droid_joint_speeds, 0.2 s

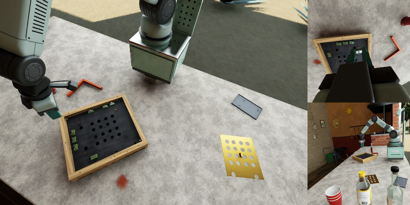R joints 20 44 12 93 -25 41 39, 532 -168 186, 6 -15 -99, -53 -85 9, 22. Camera 604 231 644, -51 -19 -84, -44 89 6

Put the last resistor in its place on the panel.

[0.24, 0.51, 0.10, -0.19, 0.30, -0.12, -0.13, 0.83]
